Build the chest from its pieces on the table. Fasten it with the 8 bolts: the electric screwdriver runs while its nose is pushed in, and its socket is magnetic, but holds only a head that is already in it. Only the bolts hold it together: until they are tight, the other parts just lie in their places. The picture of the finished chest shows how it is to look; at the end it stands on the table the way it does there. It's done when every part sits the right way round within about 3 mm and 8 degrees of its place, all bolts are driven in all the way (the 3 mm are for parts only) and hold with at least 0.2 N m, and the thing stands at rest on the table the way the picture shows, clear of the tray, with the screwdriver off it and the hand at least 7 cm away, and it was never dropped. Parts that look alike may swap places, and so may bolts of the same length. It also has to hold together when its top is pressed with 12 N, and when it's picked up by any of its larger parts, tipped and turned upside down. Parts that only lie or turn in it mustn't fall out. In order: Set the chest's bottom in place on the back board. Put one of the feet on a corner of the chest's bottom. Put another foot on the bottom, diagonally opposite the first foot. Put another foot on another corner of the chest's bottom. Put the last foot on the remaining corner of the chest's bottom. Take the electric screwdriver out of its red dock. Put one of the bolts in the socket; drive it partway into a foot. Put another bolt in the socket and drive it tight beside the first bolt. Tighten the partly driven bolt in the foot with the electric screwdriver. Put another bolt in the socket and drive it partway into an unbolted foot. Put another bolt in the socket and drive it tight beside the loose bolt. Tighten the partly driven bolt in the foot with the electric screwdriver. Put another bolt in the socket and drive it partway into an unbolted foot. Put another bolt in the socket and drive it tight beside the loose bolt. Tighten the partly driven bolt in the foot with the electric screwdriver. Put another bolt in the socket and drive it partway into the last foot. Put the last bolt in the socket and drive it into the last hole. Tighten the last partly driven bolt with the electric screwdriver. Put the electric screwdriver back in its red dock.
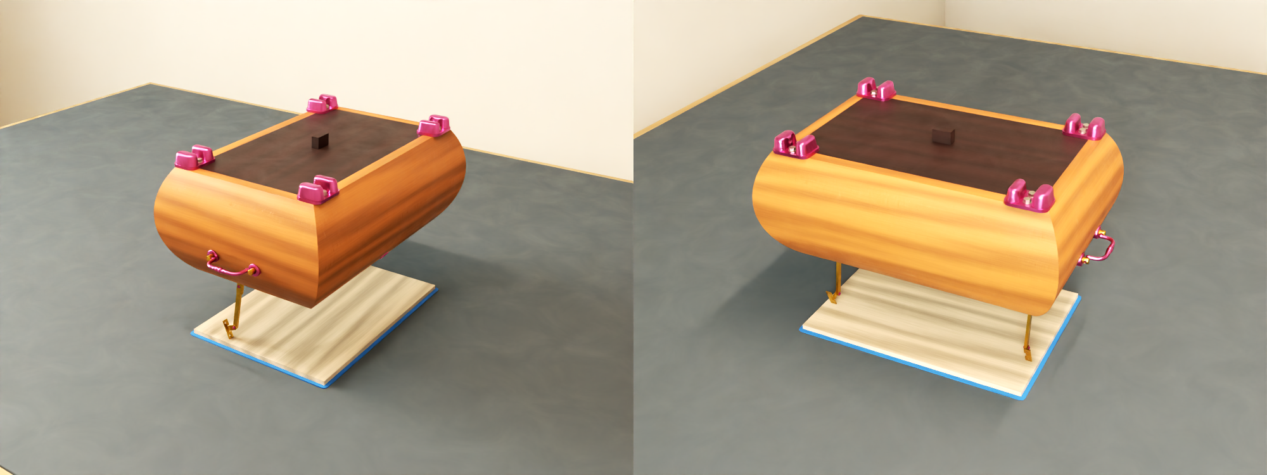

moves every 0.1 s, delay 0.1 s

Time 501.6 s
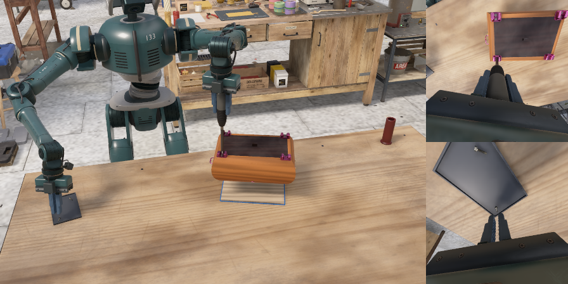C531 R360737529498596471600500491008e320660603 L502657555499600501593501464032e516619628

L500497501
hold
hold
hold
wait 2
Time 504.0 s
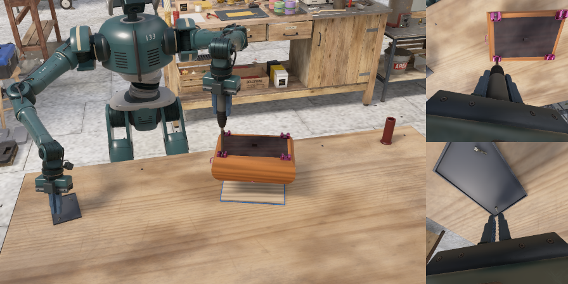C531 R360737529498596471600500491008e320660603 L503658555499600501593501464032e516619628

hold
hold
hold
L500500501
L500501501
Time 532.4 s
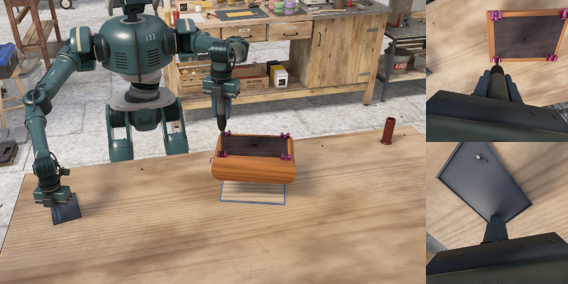C531 R360745530500600500600500490002e336665597 L502661556499600500593501464032e518630626

hold
hold
hold
hold
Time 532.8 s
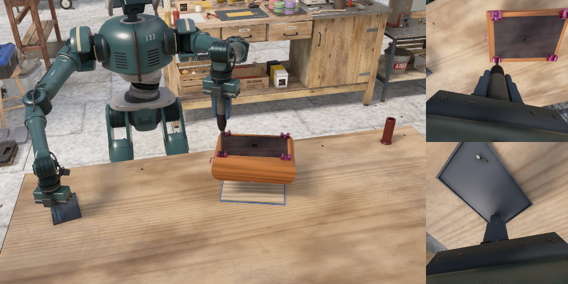C531 R360745530500600500600500490002e336665597 L502661556499600500593501464032e518630626

hold
hold
hold
hold
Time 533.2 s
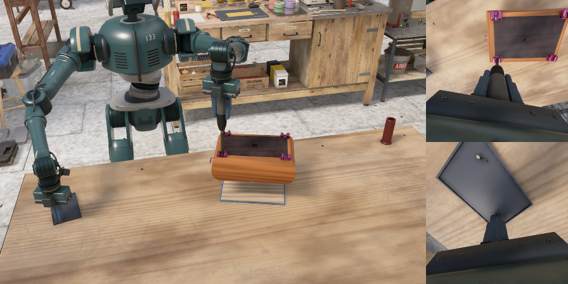C531 R360745530500600500600500490002e336665597 L502661556499600500593501464032e518630626

hold
hold
hold
hold
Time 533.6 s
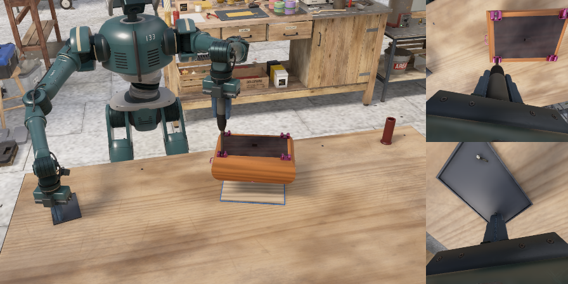C531 R360745530500600500600500490002e336665597 L502661556499600500593501464032e518630626

hold
hold
hold
hold
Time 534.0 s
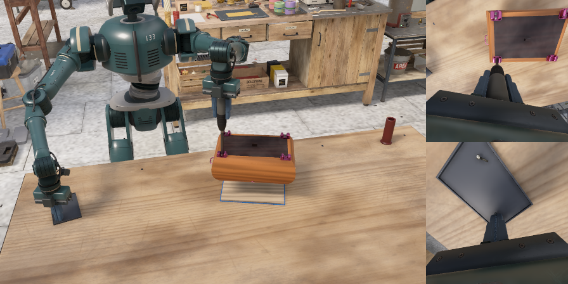C531 R360745530500600500600500490002e336665597 L502661556499600500593501464032e518630626

hold
hold
hold
hold
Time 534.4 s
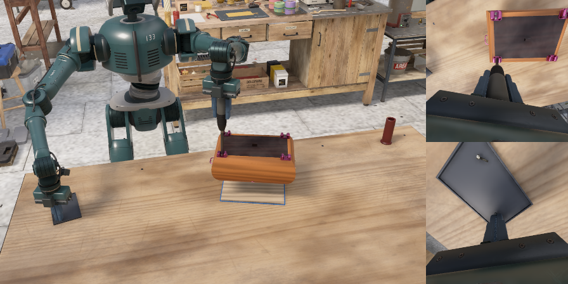C531 R360745530500600500600500490002e336665597 L502661556499600500593501464032e518630626

hold
hold
hold
hold
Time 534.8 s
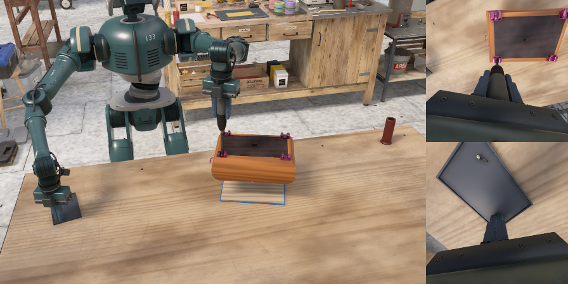C531 R360745530500600500600500490002e336665597 L502661556499600500593501464032e518630626

hold
hold
hold
hold
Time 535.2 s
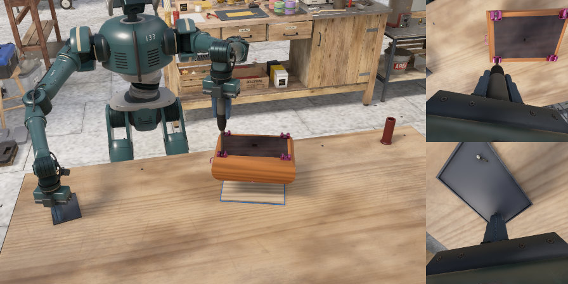C531 R360745530500600500600500490002e336665597 L502661556499600500593501464032e518630626

hold
hold
hold
hold
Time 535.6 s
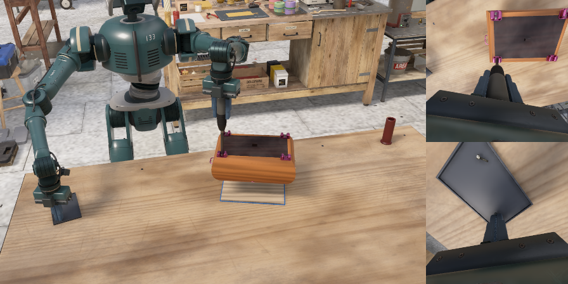C531 R360745530500600500600500490002e336665597 L502661556499600500593501464032e518630626

hold
hold
hold
hold
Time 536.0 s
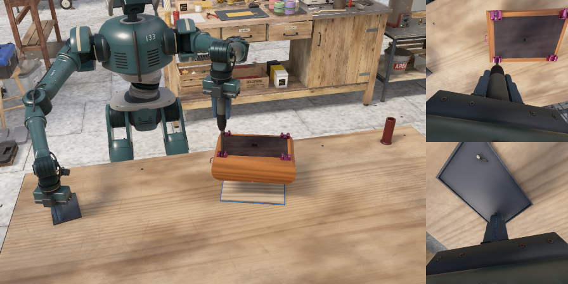C531 R360745530500600500600500490002e336665597 L502661556499600500593501464032e518630626

hold
hold
hold
hold
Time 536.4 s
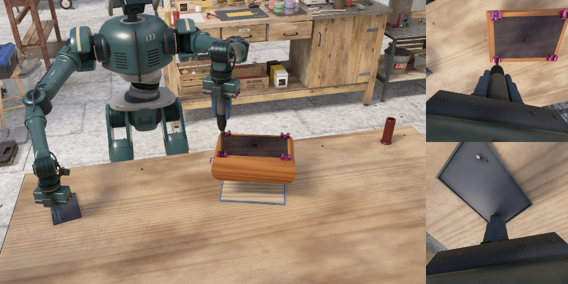C531 R360745530500600500600500490002e336665597 L502661556499600500593501464032e518630626

hold
L501504499
L500498499
L500491497
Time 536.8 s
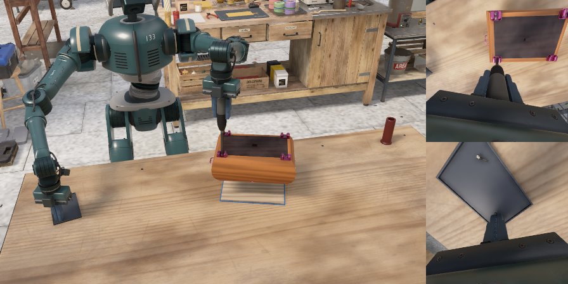C531 R360745530500600500600500490002e336665597 L502661556499600501593501464032e517630626

L499486495
L499487494
L498497494
L500504495
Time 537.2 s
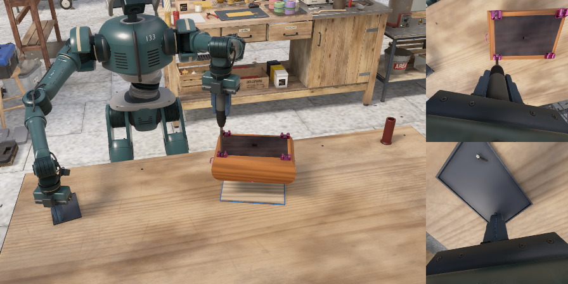C531 R360745530500600500600500490002e336665597 L502657554499600501593501464032e514627624

hold
hold
hold
L500500500
hold
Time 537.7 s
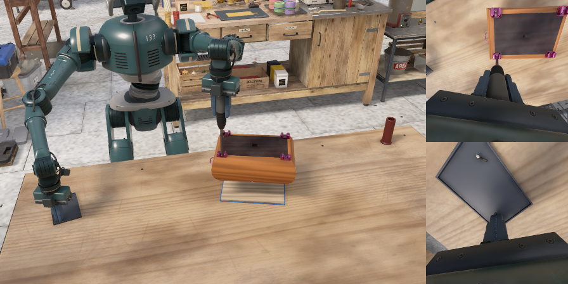C531 R360745530500600500600500490002e336665597 L502658553499600501593501464032e513628623

hold
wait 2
L500500500
L500503500
L500506500
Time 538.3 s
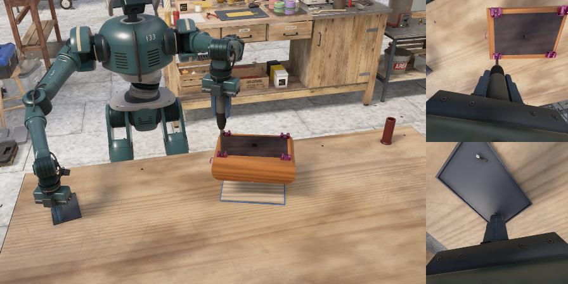C531 R360745530500600500600500490002e336665597 L502659553499600501593501464032e513628623

L500507501
L501508501
L501507500
L501507500
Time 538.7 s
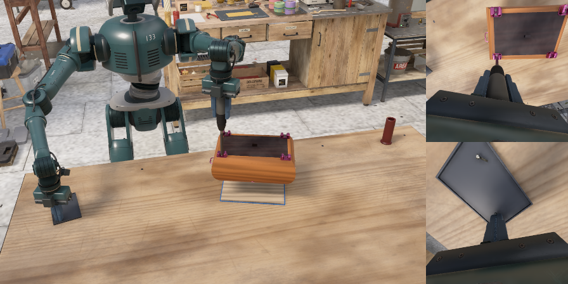C531 R360745530500600500600500490002e336665597 L502660553499600501593501464032e514629624

hold
L501506500
L501507500
L501507500
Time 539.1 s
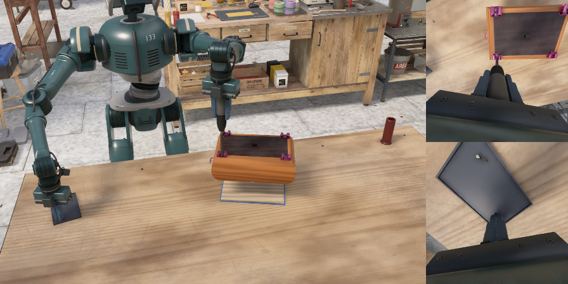C531 R360745530500600500600500490002e336665597 L502660553499600500593501464032e514629624

L501507500
L501507500
hold
hold
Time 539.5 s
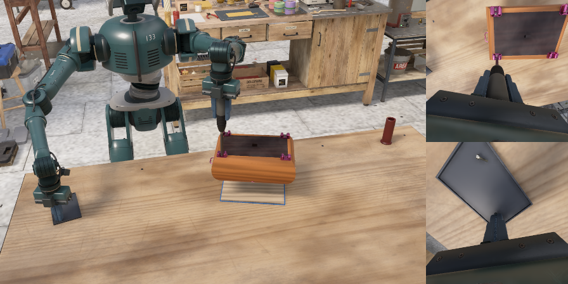C531 R360745530500600500600500490002e336665597 L502661553499600500593501464032e515630624

hold
hold
L501507499e495521494
Re503499500
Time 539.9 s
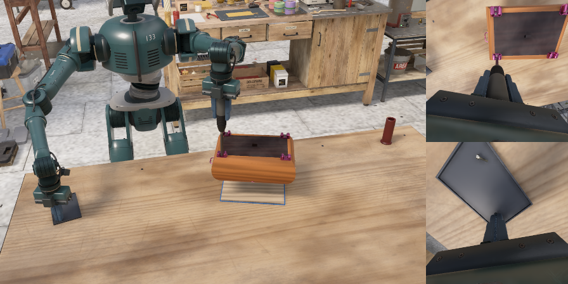C531 R360745530500600500600500490002e336665597 L502661553499600500593501464032e515630624

L501509500
hold
hold
hold
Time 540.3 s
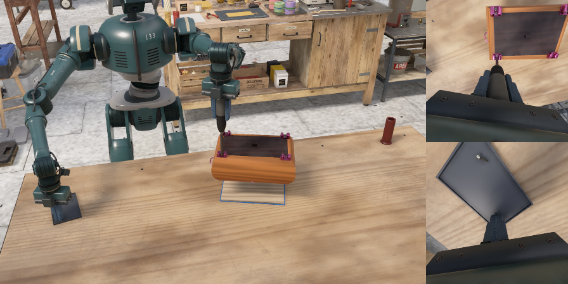C531 R360745530500600500600500490002e336665597 L502661553499600500593501464032e513635622

hold
L501508499
hold
hold
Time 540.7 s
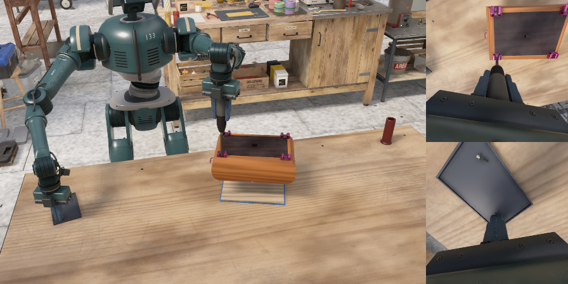C531 R360745530500600500600500490002e336665597 L502661553499600500593501464032e513635622

hold
L501508500
R501499500
R502492500501501499500
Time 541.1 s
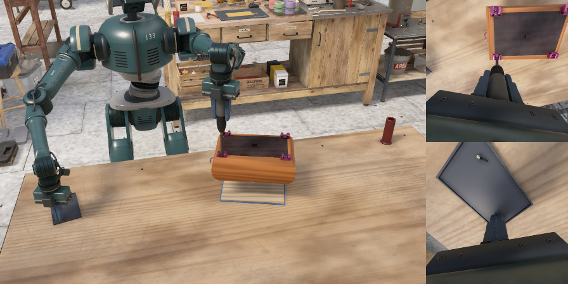C531 R360745530500600500600500490002e336665597 L502661553499600500593501464032e513635622

R507484501501503497500
R522479506503507492500
R537478512505511487500
R546478516507513484500
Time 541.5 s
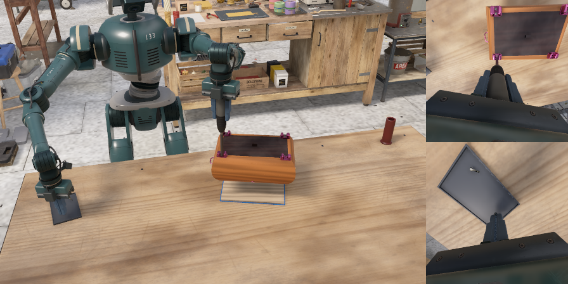C531 R366738532508600502598492483002e334663597 L502661553499600500593501464032e513635622

R549479517508514484500
R552480517509514484500 L501509500
R552480518510514484500
R551479518511513483500
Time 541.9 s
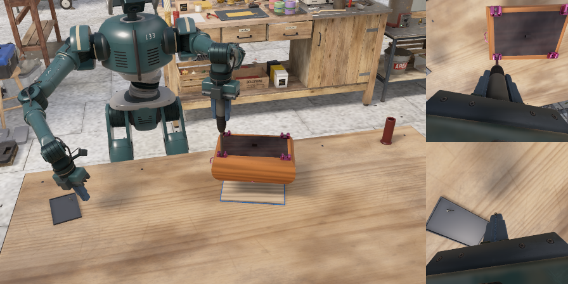C531 R387729539532594509588474462002e332663598 L502661553499600500593501464032e513635622

R549479517511513484500
R549480517512513484500
R550480517513512484500
R550479517514511485500
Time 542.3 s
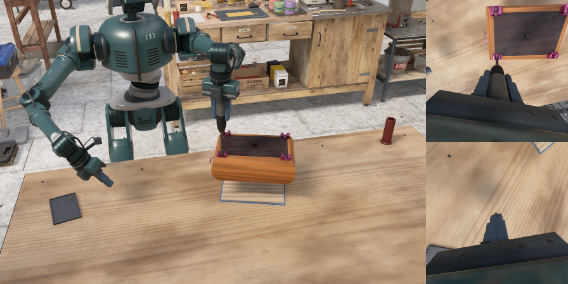C531 R408720547555582516572463441002e333666599 L502661553499600500593501464032e513635622

R550477517514511485500
R550476516515511485500
R550476516515510485500
R550477516516509486500e515510499
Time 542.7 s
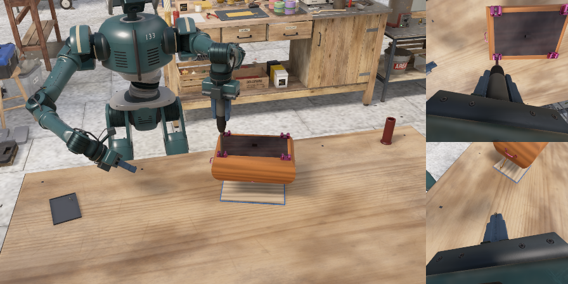C531 R429710554574564521553465423002e337670599 L502661553499600500593501464032e513635622

R549478516517508486500
R548477516517507486500
R548475516517506486500
R548475517518505486500 L501508499
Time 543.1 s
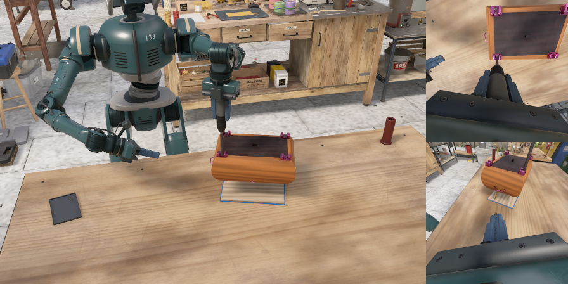C531 R449700561587542525537476410002e345675599 L502661553499600500593501464032e513635622

R547476516518505486500
R543478515517504487500
R537481512515503489500 L501508500
R526487508511502492500
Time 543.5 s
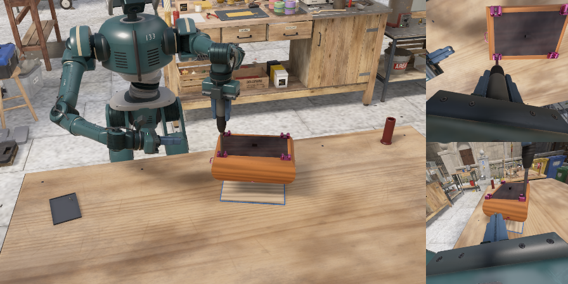C531 R468690568595518527528494404002e356681601 L502661553499600500593501464032e513635622

R516492505507501495500
R509496502504500497500
R505499501
R503501501
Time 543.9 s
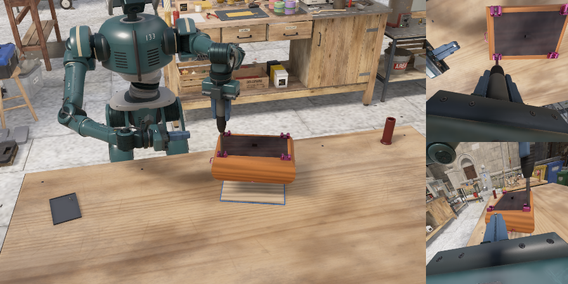C531 R474686571596508527527501404002e362683602 L502661553499600500593501464032e513635622

hold
hold
hold
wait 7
L501507500e502499501
